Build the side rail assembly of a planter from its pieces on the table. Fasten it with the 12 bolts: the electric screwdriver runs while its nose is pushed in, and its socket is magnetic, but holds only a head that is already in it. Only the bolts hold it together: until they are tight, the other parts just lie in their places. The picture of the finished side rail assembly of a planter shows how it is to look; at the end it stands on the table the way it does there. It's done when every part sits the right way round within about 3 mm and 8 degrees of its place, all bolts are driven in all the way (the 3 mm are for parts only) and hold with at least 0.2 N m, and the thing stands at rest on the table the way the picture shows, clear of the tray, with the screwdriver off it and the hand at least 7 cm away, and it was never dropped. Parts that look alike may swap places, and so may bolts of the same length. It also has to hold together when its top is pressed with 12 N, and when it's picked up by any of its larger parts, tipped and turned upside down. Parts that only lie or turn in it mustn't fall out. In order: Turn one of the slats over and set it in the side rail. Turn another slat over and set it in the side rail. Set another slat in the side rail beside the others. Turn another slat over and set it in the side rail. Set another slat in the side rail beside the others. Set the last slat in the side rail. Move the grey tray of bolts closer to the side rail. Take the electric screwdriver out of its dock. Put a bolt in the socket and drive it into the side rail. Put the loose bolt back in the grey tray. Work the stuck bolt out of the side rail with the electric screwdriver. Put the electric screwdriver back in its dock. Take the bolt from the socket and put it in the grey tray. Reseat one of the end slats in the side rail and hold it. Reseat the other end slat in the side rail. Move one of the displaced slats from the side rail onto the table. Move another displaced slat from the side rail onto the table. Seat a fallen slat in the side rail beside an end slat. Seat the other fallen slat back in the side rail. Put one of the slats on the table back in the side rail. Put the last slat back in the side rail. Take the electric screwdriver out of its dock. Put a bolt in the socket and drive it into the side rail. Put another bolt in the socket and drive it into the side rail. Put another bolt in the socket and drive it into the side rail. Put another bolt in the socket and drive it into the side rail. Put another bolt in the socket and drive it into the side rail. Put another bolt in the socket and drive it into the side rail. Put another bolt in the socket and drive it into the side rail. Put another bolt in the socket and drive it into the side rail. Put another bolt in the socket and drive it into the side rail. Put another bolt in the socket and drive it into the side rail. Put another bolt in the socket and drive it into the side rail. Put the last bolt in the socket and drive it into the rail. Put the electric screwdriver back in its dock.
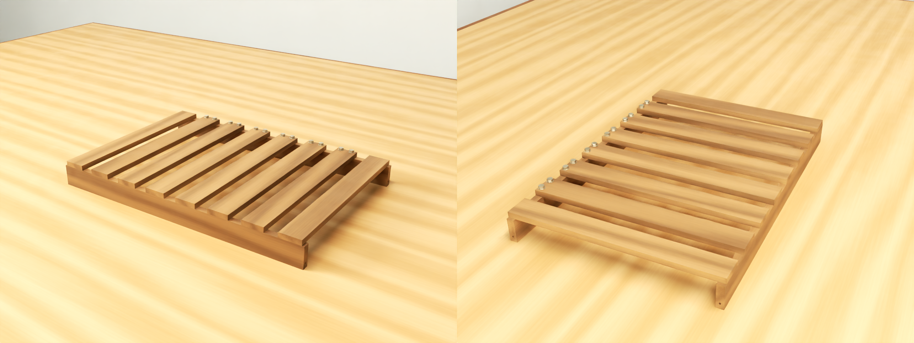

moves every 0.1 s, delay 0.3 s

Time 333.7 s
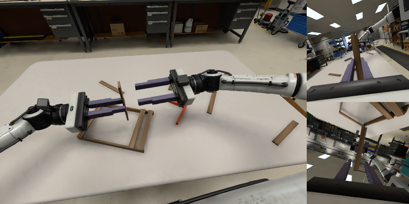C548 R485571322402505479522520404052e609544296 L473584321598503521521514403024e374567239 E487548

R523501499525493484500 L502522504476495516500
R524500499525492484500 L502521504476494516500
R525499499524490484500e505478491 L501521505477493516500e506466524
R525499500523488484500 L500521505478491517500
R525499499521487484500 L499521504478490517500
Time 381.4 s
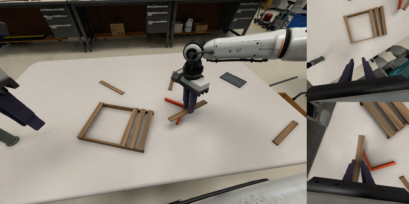C548 R538613338510598486450517585024e591525307 L419572292503600500595498470033e374500231 E487548

R499500500500499500500
hold
hold
hold
hold
hold
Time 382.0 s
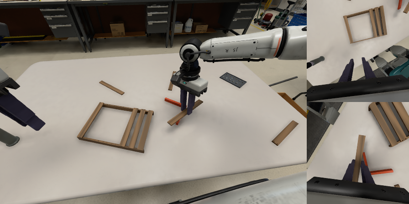C548 R536612336510598485440518578024e589525308 L419572292503600500595498470033e374500231 E487548

B500500502
R498500501 L498500498500499500500 B500500508
R492500502500498500500 L495500495500498500500 B500500517
R486499503500497500500 L491500491500497500500 B500500527
R483499504500496500500 L489500488500496500500 B500500536
R482500504501496500500 L489500487500496500500 B500500545
R483500503501496500500 L489500488500496500500 B500500553
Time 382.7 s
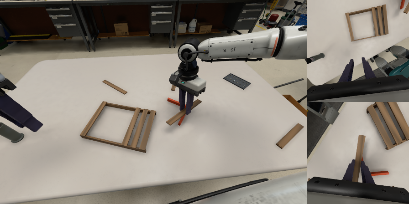C548 R532613337510598485438518577024e588525308 L416572290503600500596498473033e373500230 E487548

R484500503500496500500 L490500488500496500500 B500500560
R485500503500496500500 L491500489500497500500 B500500566
R486500502501497500500 L493500491500497500500 B500500571
R488499502501498500500 L494500492 B500500575
R491500501500498500500 L495500493499498500500 B500500577
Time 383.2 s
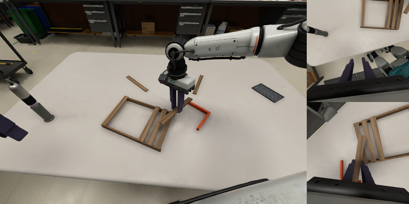C547 R527612340511598486434518573024e581525313 L414571287503600501598497479033e371504224 E487548

R493500501500498500500 L496500494 B500500579
R495500501 L498500496 B500500580
R497500500 L499500498500499501500 B500500579
R500500500 B500500577
R503500500 L501500501500500500500 B500500574
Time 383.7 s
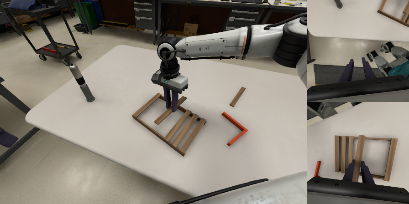C548 R516612342513598487428519567024e575526314 L408572279503600501599497486033e368509218 E487548

R505500499 L502500503500501500500 B500500570
R507500499500502501500 L504500505500502500500 B500500564
R509500499 L506500507500502500500 B500500558
R511500499500503500500 L507500509500503500500 B500500551
R513500498500503500500 L507500509500503500500 B500500543
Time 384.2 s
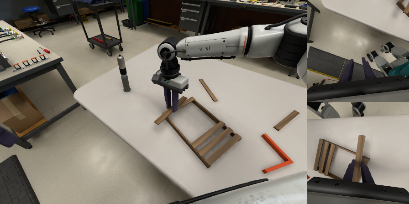C548 R517615339513598487430518569024e575529312 L408575279503600501599497484033e367511218 E487548

R515500497500503500500 L508500510500503500500 B500500534
R517500497500504500500 L510499512500504500500 B500500525
R518500497500504500500 L511499512500504501500e509487515 B500500515
R518500496500504500500 L511500513500504500500 B499500506
R517500496500504500500 L511500512500504500500 B491500501
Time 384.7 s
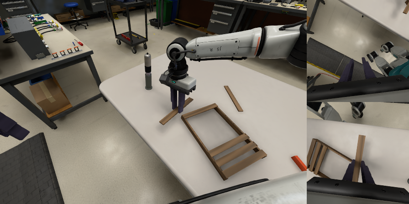C548 R530611341511598486434518573024e585525314 L417571286503600501598497479033e375504223 E487548

R513500496499503500500 L509500509500503500500 B476500500
R508499496 L506499503 B460500500
R504498496501501500500 L503498499501501500500 B451500500
B449500500
B456500500
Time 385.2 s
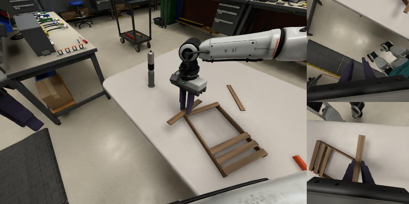C548 R538613336510598484440519578024e591525310 L421572291503600499596497471033e376500232 E487548

B469500499
L499501502 B486500499
R502501502e499496500 L501501504 B498500493
R508501500499502499500 L505501508499502500500 B502500478
R519500495499505500500 L512500513500505500500 B501500460
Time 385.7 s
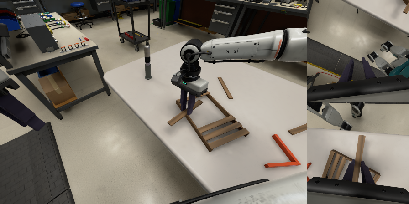C546 R537610338510598486440517578024e591524311 L420570294503600501596498471033e375498234 E487548

R527500491500506501500 L519499516500506500500 B500500446
R527500491500506501500 L520500516500506500500 B500500440
R519500493500504500500 L514501512500504500500 B500500441
R507500497 B499500448
R495500501500499499500 L496499497501499500500 B499500461
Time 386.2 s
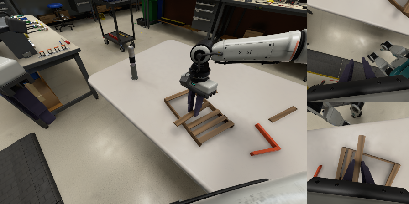C548 R551613333508598484448518584024e600526305 L430573300503600500592497462033e380499238 E487548

R484499505499497499500 L488499490501497500500 B500500478
R475499509500494499500 L482500484500494500500e488504478 B505500494
R473500509500493499500 L481501483500494499500 B517500501
R479501506500495500500 L486501488500496499500 B531500501
R489502505 L492502496499497500500 B541500500
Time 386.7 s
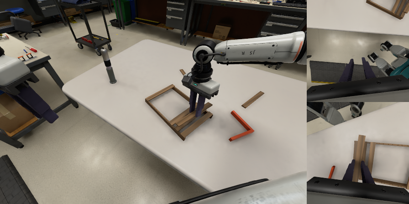C548 R547613335509598484446518582024e599526305 L427572299502600500593498464033e380498240 E487548

L498501499 B541500499
R499500500 B531500499
L500499498 B514500500
R499498498
hold
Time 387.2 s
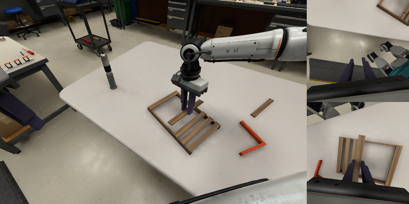C548 R540612339510598484442519579024e594525308 L422572296503600500595497470033e377499233 E487548

hold
hold
hold
hold
hold
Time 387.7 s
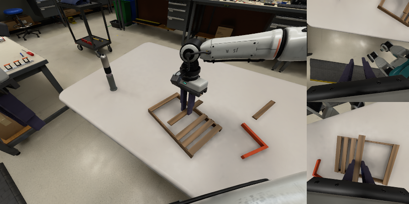C548 R536611334510598485439518577024e591523306 L420570287503600500596497473033e377498226 E487548

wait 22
R500502500
R501506499
R502511499
R503516499500501500500
R504517499
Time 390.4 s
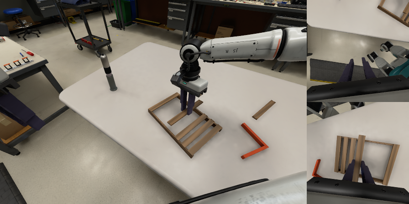C548 R537611334510598485439518577024e591523306 L420570287503600500596497473033e377498225 E487548

R503515499
R502511499
hold
R500501500
hold
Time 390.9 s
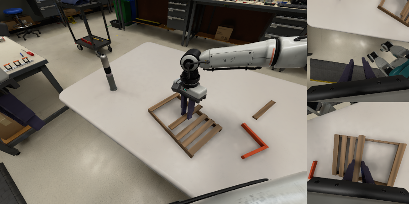C548 R538619333510598485440518578024e591527306 L420570287503600500596497473033e377498225 E487548

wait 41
R500502500
R501506500
R501512500
R501516500
R501514501
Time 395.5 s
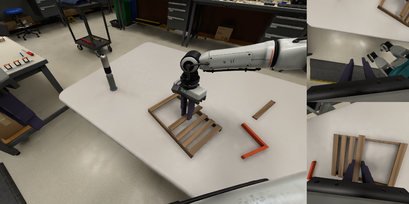C548 R538620333510598485440518578024e591528307 L420570287503600500596497473033e377498225 E487548

R501511501
R501507500
R500504500
hold
hold
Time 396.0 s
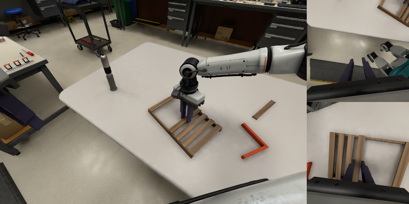C548 R539627333510598485440519578024e590531307 L420570287503600500596497473033e377498225 E487548

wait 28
R500502500
R501502501500501501500
R502502501
R502502501500501500500
hold
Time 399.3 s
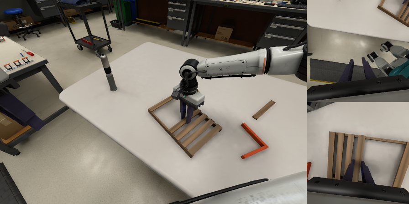C548 R539627333511598485440518578024e590531307 L420570287503600500596497473033e377498226 E487548

hold
R502502500
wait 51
E498500
E482500
E456500
E433500
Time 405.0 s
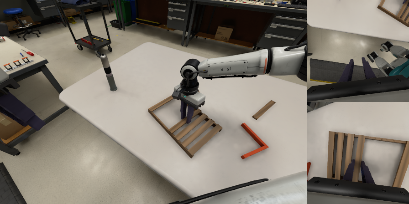C548 R539628334510598485440518578024e591532307 L420570287503600500596497473033e377498226 E487548

E429500
E447500
hold
hold
hold
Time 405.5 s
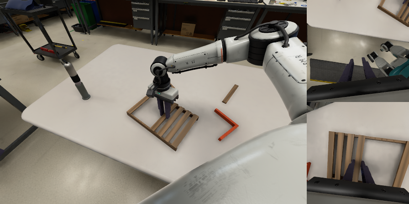C548 R514628345513598488425518564024e570532329 L407571274503600501600497493033e378499205 E472548

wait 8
R501501500
R501500500500500499515
R501499500500500499509
hold
hold
R500500500
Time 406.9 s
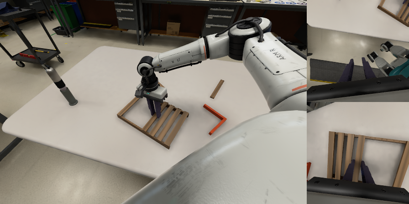C548 R503630346514598489419518556024e560534337 L404572267503600501600497503033e381501195 E468548

hold
hold
R500497500
R500492501
R501483502
R504476503500500501519
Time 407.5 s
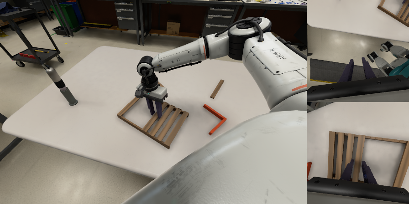C548 R503630346515598489420518557033e560534337 L404572267503600501600497503033e381500195 E468548

R514476507
R524480513501501501500e525488495
R534487518
R543494522501501502500
R547498524501501502500
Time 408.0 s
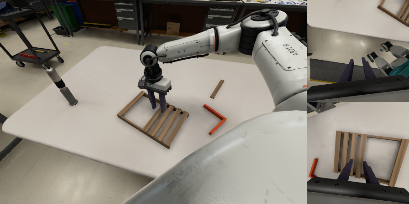C548 R508619349513599489419517557051e566530336 L404572267503600501600497503033e381501195 E468548

R548499524502501502500
R548500523
R547500523502501501500
R547501524502501502500
R548501525
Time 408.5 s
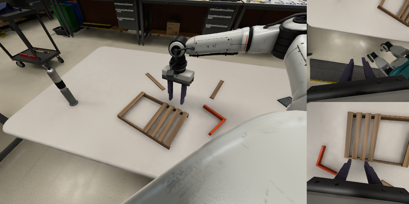C548 R532618361509599492420512559052e586530329 L404574266503600501600497503033e381501195 E468548

R548501524501501501500
R547501523502501502500
R548500524502501502500
R549499524502501501500
R546499524502500501500
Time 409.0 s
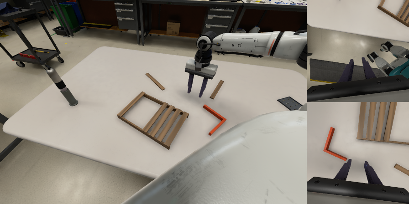C548 R558618374505600494421508560052e600533321 L404574267503600501600497503033e381501195 E468548

R544500524502500502500
R542499523502501502500
R539498521502501501500
R529499515
R518499510501500500500
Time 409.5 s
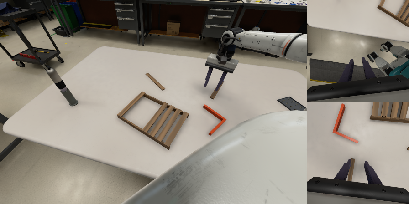C548 R584618387500600497421502561052e605535317 L404574267503600501600497503033e381501195 E468548

R509499505
hold
hold
hold
hold
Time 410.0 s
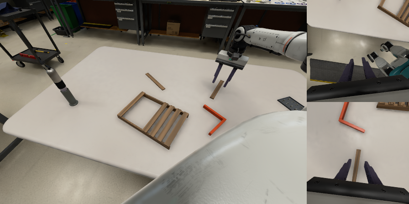C548 R595617393499600498421500562052e603536318 L404573266503600501600497503033e381501195 E468548

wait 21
R500501500500500500496
R500504500
R500509500
R500518499500500500506
R500526499
R501529500
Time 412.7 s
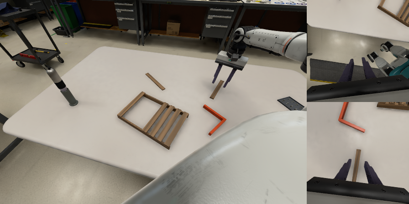C548 R595618393499600498421501562052e603536318 L404574267503600501600497503033e381501195 E468548

R501529501
R500525500
R499519500501500500500
R500512500
R500507500
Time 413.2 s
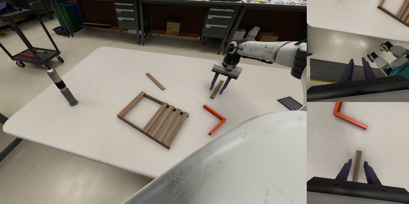C548 R595633392499600498421501562048e600540321 L404574267503600501600497503033e381501195 E468548

hold
R500501500
R500500500500500500460
R500500500500500500460
R500500500500500500460
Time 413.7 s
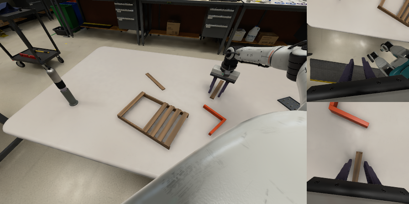C548 R595637392499600499421500562048e599542321 L404574266503600501600497503033e381501195 E468548

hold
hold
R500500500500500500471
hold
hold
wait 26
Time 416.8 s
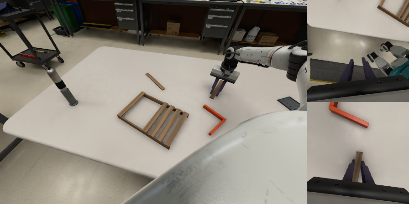C548 R595638392499600499421500562023e599542321 L404574267503600501600497503033e381501195 E468548

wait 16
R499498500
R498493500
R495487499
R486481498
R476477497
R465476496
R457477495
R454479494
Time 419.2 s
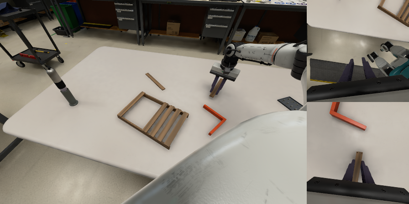C548 R592632392499600499421500562023e601540320 L404574266503600501600497503033e381501195 E468548

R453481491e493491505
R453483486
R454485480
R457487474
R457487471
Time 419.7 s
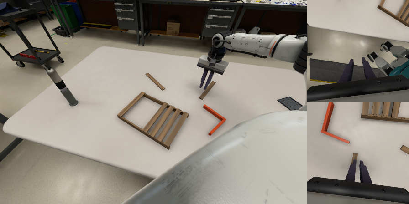C548 R570620389500600499421500562003e600536321 L404574267503600501600497503033e381500195 E468548

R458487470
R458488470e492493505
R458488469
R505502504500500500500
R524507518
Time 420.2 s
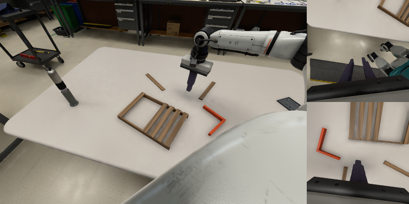C548 R545614375500600500421500562000e598535322 L404575266503600501600497503033e380501195 E468548

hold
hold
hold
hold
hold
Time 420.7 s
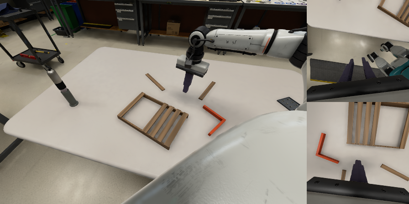C548 R543612372500600500421500562000e598533321 L405574265503600501600497503033e382500193 E468548

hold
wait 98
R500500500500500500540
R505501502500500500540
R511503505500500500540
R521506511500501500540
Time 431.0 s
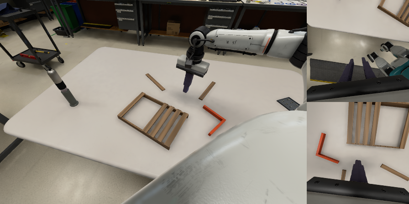C548 R542613373500600500421500562000e597534323 L404575267503600501600497503033e380501195 E468548

R530509517500501500527
R537510522500501500500
R541511525500502500500
R543511525500502500500
R545511523
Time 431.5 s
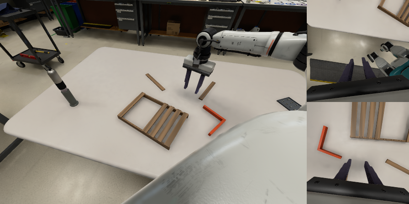C548 R553616379500600499422500563053e600535321 L404575267503600501600497503033e380501195 E468548

R541510521500501500500
R536510519500502500500
R526507515
R517504510
R508502505
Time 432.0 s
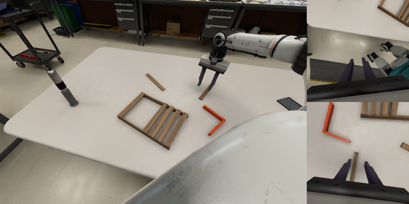C548 R576622391499600498424500565053e600538321 L404575267503600501600497503033e380501195 E468548

R503501501
R501500500
hold
hold
hold
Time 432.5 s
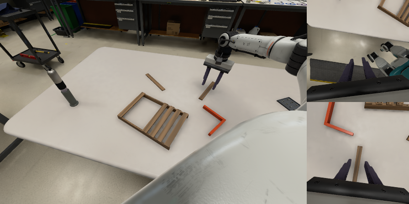C548 R582623395499600498424500565053e598539322 L404575266503600501600497503033e380501195 E468548

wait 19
R500500500500500500496
R500504500
R499510501
R499518501
R499526500
R498527500
R499524501
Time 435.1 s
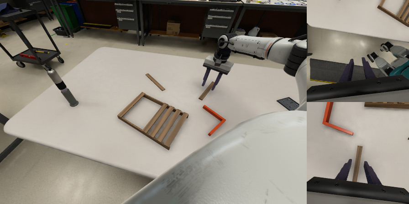C548 R582626395499600498424500566049e597540323 L404575267503600501600497503033e380501195 E468548

R500517501
R500510500
R500504500e499497501
hold
hold
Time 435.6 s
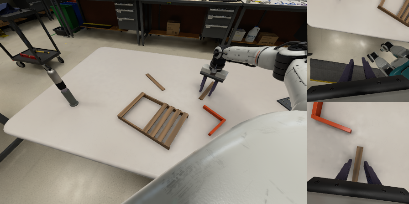C548 R582638395499600498424501565049e594544325 L404575267503600501600497503033e380501195 E468548

R501500499500501499460
R501500500500500499460
R500500500500500500460
hold
hold
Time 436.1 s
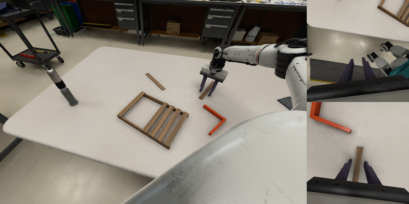C548 R582638395500600499425501566049e593542325 L404573267503600501600497503033e381501195 E468548

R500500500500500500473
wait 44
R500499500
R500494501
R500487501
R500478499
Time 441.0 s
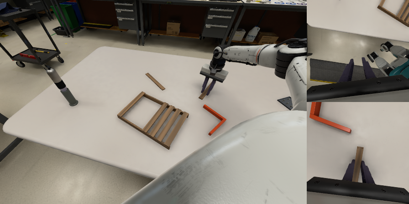C548 R582638395500600499425501566024e593542325 L404574267503600501600497503033e381501195 E468548

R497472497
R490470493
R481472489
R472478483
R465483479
